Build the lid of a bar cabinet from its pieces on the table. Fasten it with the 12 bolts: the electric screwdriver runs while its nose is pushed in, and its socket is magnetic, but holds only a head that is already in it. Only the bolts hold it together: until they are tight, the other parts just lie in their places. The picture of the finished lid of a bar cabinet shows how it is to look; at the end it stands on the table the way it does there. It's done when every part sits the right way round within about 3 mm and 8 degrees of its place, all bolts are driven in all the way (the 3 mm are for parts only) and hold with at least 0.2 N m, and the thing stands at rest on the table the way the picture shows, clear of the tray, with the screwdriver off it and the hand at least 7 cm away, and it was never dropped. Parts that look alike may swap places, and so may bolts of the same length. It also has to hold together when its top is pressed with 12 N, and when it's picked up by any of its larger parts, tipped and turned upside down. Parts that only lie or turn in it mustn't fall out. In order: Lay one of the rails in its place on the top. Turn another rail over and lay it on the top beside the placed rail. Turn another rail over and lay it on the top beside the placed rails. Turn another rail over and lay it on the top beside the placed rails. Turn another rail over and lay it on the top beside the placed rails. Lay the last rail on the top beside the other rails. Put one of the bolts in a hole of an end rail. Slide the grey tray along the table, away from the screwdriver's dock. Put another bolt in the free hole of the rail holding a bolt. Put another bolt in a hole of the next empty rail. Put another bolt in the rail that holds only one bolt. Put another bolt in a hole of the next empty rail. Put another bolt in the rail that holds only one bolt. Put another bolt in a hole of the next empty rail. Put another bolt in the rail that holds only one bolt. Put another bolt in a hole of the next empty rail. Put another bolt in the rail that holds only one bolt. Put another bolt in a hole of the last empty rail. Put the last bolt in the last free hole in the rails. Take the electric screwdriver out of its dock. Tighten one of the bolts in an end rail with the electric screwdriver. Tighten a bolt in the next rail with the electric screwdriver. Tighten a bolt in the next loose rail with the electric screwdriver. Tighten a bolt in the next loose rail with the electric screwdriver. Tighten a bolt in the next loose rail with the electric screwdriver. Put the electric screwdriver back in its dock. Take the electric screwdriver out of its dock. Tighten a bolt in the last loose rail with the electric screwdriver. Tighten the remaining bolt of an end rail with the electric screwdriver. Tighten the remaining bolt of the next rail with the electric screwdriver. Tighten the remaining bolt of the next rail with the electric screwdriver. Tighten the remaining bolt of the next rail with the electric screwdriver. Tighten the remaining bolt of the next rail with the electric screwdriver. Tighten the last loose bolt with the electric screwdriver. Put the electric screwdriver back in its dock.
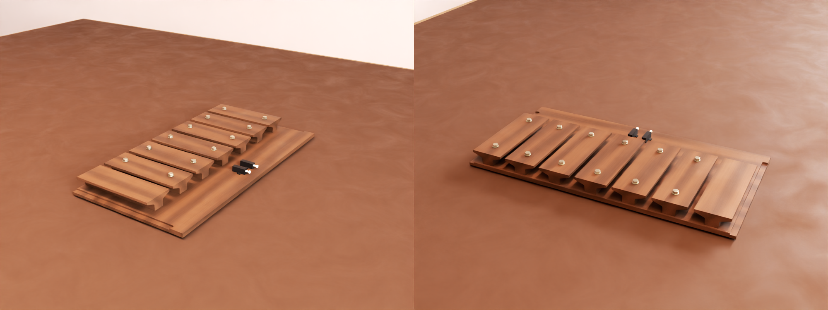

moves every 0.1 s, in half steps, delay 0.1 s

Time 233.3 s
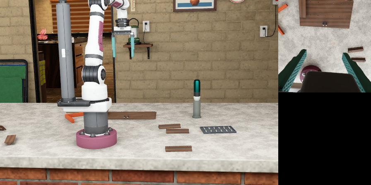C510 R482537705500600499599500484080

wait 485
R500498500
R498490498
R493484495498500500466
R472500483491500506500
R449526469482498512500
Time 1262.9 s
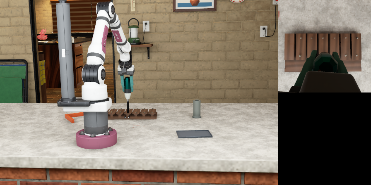C510 R485584731506593536598502479033

R482500500497500484500
R477502498498498482500
R473502499498498480500
R469504500496500480500
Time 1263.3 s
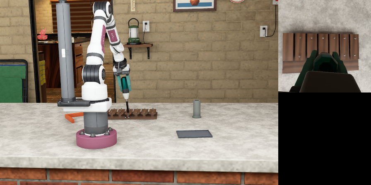C510 R482584732518592535597489479033

R467506500496500480500
R467508500498500482500
R469508500499500484500
R475508499499500484500
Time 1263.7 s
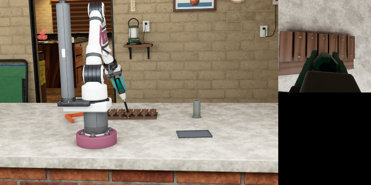C510 R476585732535588533593471479033

R482506500500500488500
R488500500499500494500
R494490501500500498500
R500478500500500502500
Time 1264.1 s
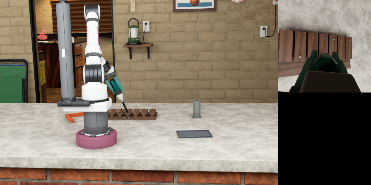C510 R473585732542585533590463479033

R504472499499498506500
R508474498501498514500
R510478498502498520500
R512482498502500522500
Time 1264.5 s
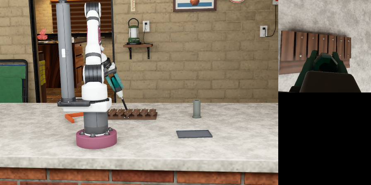C510 R474580732536587533593470480033

R512488498500500522500
R512494500500498522500
R510494498502498520500
R510496498502498518500
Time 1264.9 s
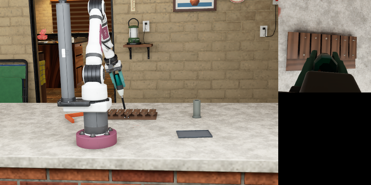C510 R476579732520592534597486481033

R510496498502498518500
R510500498501500516500
R508498498500500510500
R504502499501500506500
